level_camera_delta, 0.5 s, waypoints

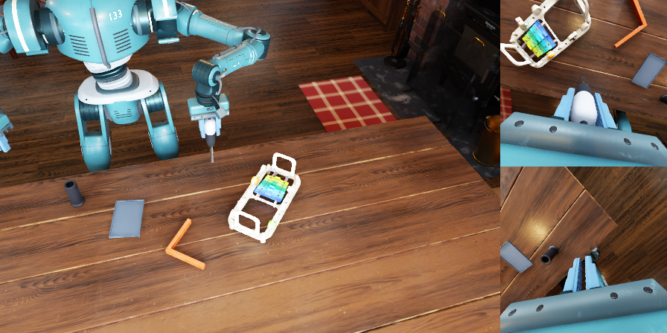R -720 831 861, 0 100 0, -95 0 32, 8. L -103 803 912, 0 100 0, -96 0 -27, 34. Base. Camera 1074, 2 72 69, 100 -2 0

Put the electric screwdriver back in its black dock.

R500500500500500500501 L500499500500500500466 B480423501
